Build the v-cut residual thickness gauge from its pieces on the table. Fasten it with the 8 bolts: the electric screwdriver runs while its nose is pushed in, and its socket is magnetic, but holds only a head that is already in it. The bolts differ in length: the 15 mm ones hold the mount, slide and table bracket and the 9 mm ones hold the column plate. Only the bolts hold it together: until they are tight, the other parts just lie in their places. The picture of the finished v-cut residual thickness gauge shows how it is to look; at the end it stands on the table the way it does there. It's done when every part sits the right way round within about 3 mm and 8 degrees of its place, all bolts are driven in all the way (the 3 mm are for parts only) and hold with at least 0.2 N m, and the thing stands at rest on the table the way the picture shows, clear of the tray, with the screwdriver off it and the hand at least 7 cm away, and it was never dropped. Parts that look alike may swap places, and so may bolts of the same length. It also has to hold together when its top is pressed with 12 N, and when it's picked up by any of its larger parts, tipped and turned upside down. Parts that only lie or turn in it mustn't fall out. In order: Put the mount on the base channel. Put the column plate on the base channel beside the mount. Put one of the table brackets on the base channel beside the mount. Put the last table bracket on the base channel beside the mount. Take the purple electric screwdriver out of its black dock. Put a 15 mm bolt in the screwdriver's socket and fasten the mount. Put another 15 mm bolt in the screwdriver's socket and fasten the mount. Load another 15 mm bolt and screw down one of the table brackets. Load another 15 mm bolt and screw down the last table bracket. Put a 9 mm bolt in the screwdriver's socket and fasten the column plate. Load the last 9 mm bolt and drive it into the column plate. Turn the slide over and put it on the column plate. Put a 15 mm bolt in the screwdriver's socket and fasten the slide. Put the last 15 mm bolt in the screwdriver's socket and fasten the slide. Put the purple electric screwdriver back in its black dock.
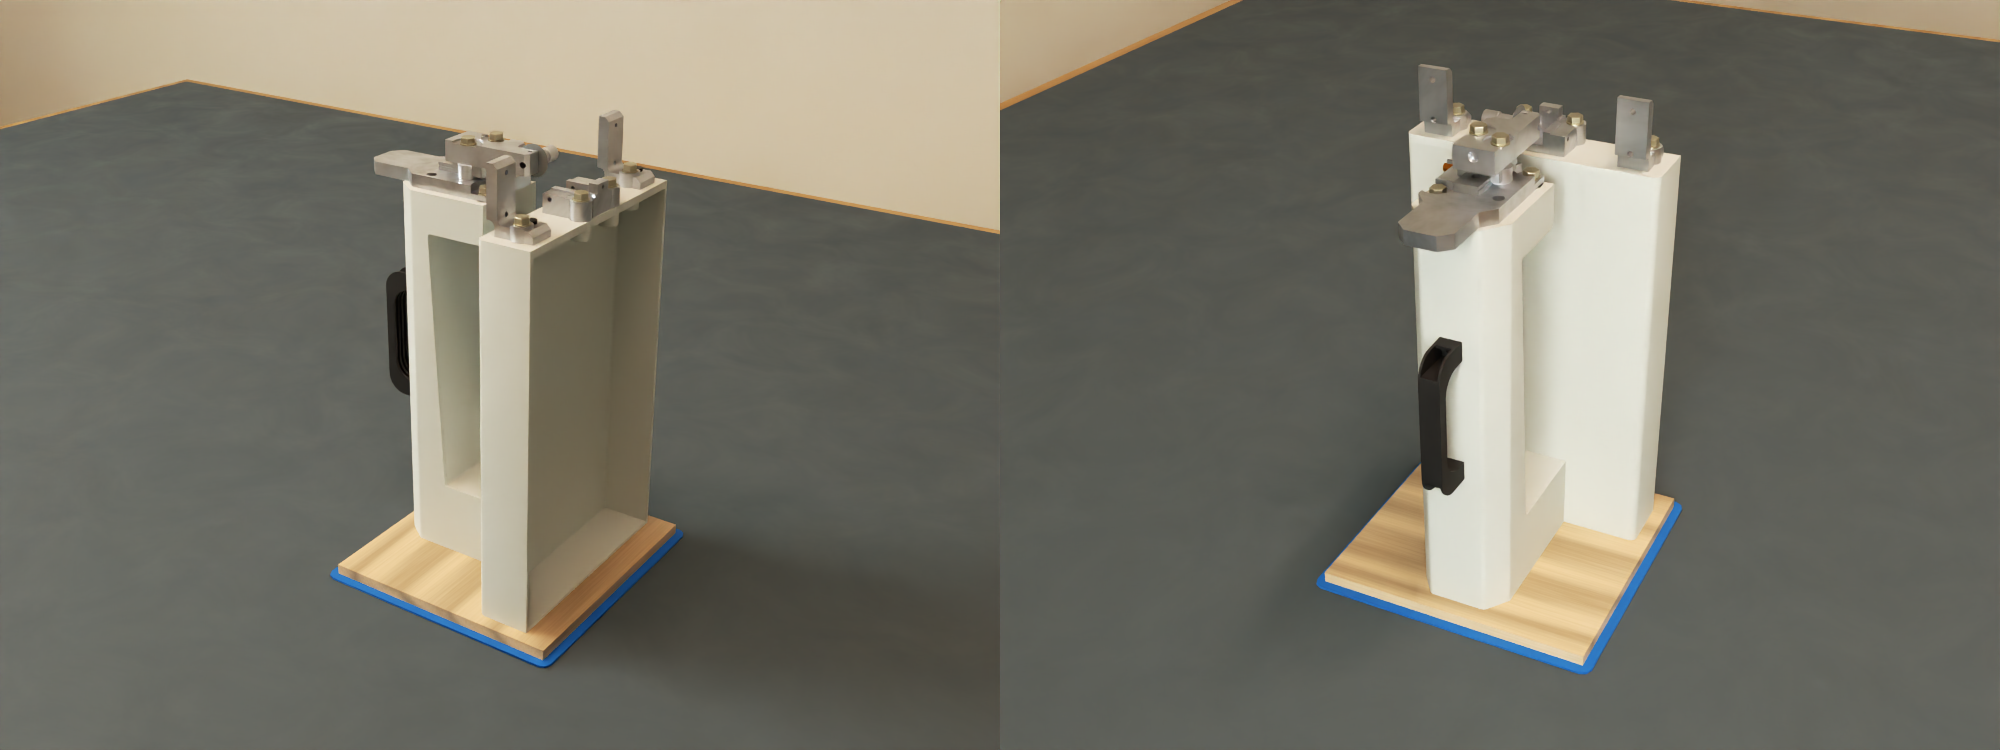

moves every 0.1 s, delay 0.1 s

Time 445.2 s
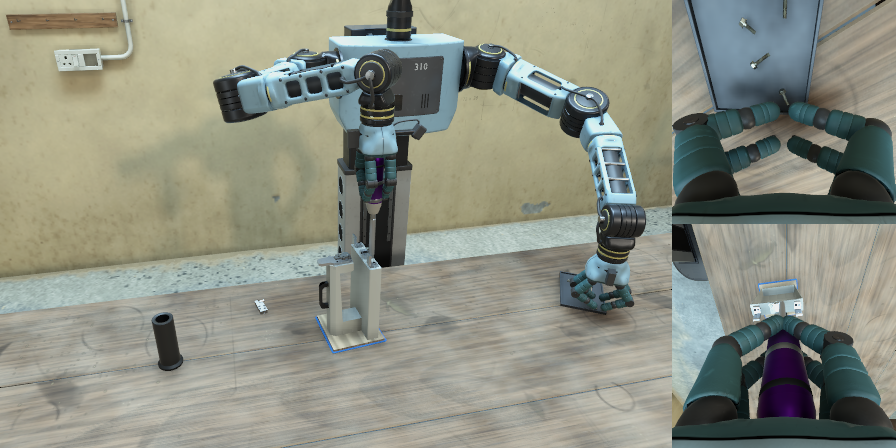C526 R519594473500600499523499403000t520493629i519505631m481511630r481489630e454557509 L647670486500600503595501470006t519511609i519489609m481489609r481511609e646577552

R499483502 L499512501
R500483502e503491500 L500508502
R500486502 L500505501e495503496
R500490501 L500505501i500500501
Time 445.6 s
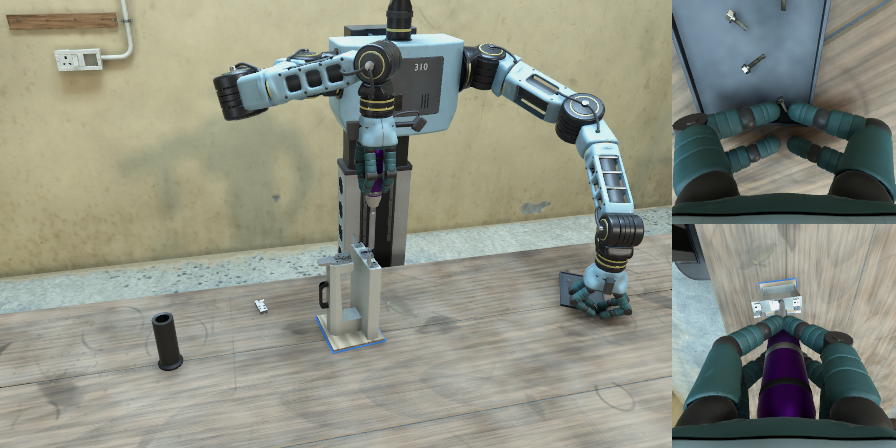C526 R519589473500600499523499403000t520494629i519505631m481511630r481488630e455554509 L647675486500600503595501470005t519511608i519489608m481489609r481511609e645581551

L500505501
Lt500501502i500499502
Lt500497502i500503502m500504500r500496500
Lm500505500r500495500
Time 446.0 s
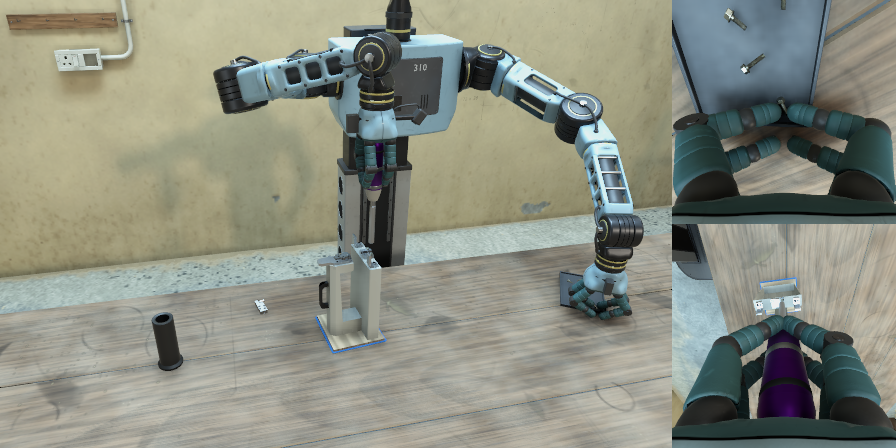C526 R519587473500600499523499403000t520494629i519505631m481511630r481488630e455553509 L647675486500600503595501470004t519510607i519490607m481489609r481511609e644580550

L499505502t500497502i500503502
Lt500497502i500503502m500504500r500496500
R500498501 Lt500501501i500500501m500501499r500499499
Lt500501500i500501499m500503497r500497497
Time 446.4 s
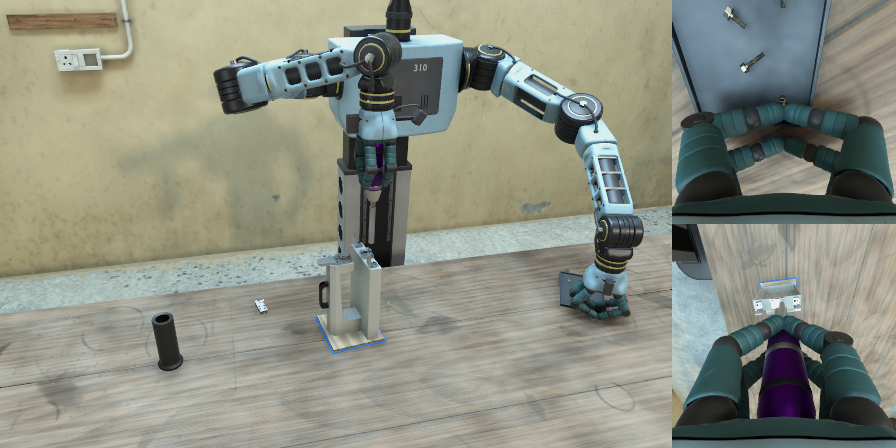C526 R519587473500600499523499403000t520494629i519505631m481511630r481488630e455553509 L647675486500600503595501470000t519505607i519494607m481493609r481507609e644580550

Lt500501500
Lt500499501i500502500m500504498r500496498
hold
hold
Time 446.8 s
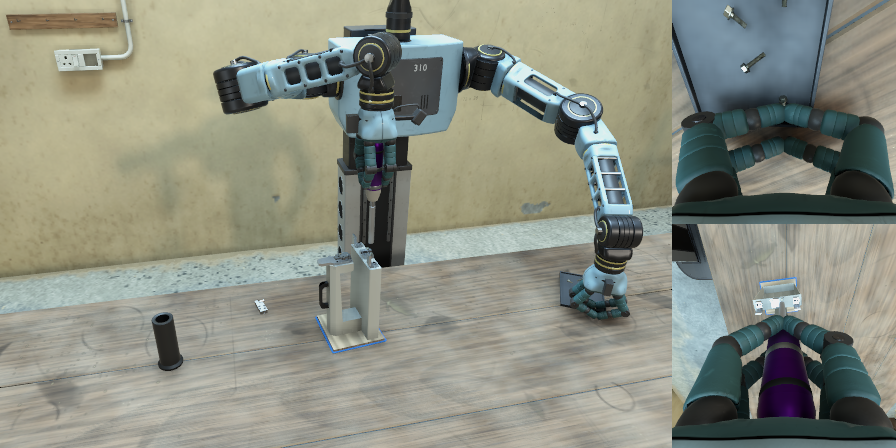C526 R519587472500600499523499403000t520494629i519505631m481511630r481488630e455553509 L647675486500600503595501470000t519506606i519495606m481494608r481506608e643580550

L500500502
L500495503
L500491502
L501487502
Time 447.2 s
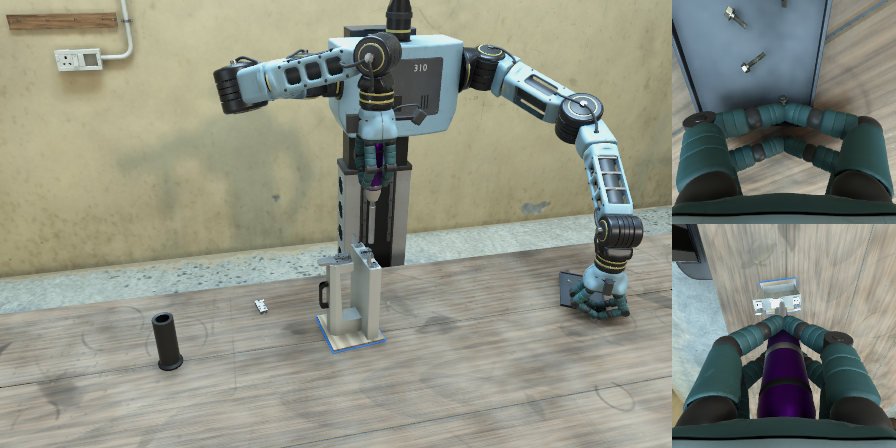C526 R519587472500600499523499403000t520494629i519505631m481511630r481488630e455553509 L647675486500600503595501470000t519506608i519495607m481494608r481506608e645579551

L500488501t500498499i500502499m500505497r500495497
Li500503498
Lm500506496r500494496
L499499501500500501500t500497498i500505497r500493496
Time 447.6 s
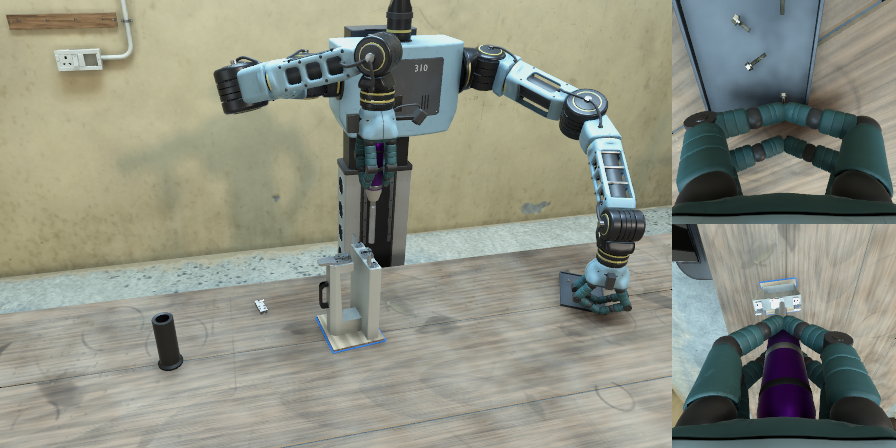C526 R519587473500600499523499403000t520494629i519505631m481511630r481488630e455553509 L648672486500600503595501470000t519505608i519495607m481494608r481506608e646577552

Lm500507496
Lt500496497i500506496m500508495r500492495
Lm500508494r500492494
Lt500495496i500507495m500509493r500491493
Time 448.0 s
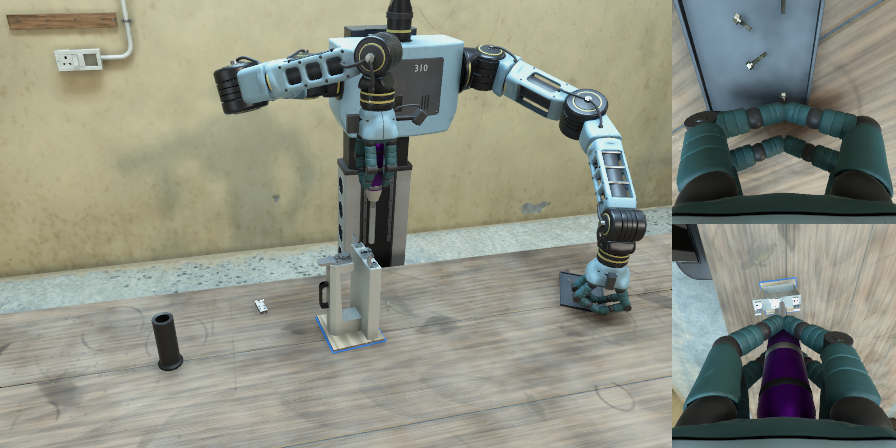C526 R519587472500600499523499403000t520494629i519505631m481511630r481488630e455553509 L648672486499600503595502470000t519505608i519495607m481495609r481506609e646578552

hold
Lt500494496i500508494m500510492r500490492
hold
Lt500494495i500509493m500511491r500489491
Lt500493495
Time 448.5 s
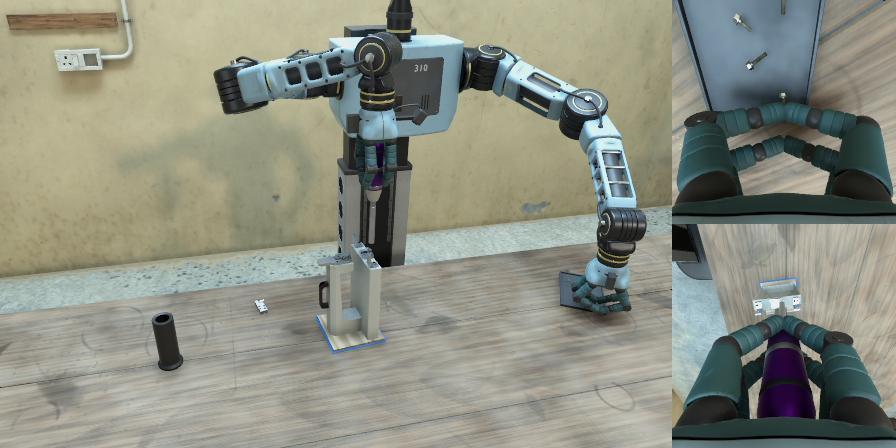C526 R519587472500600499523499403000t520494629i519505631m481511630r481488630e455553509 L648672486499600503595502470000t519505608i519495608m481495609r481505609e646578552

Lt500493494i500510492m500512490r500488490
hold
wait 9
R500499501500500499500 L499498501
R500499501500500497500 L499496501500502500500
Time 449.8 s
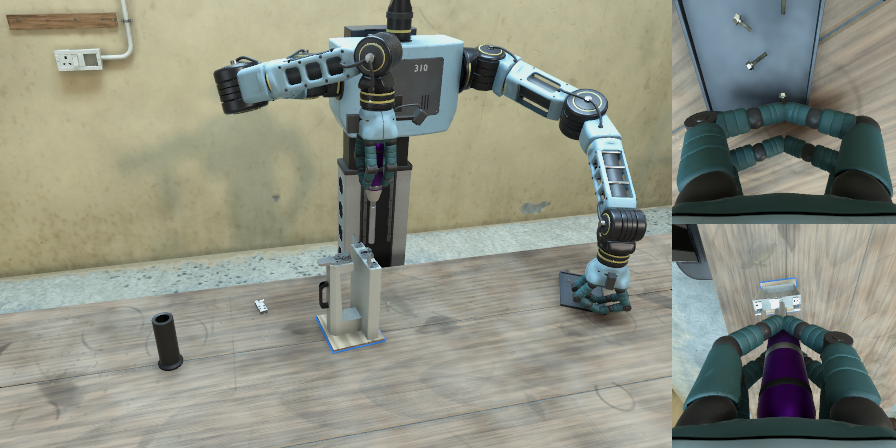C526 R519587472500600499523499403000t520494629i519505631m481511630r481488630e455553509 L647672486499600503595502470000t519505608i519495608m481495609r481505609e646578552

R499500500501500494500 L498493501500506500500
R498502499501500490500 L497490501500511500500
R497504498502500486500 L496486501500516500500
R496507497503500482500 L495483501500519499500
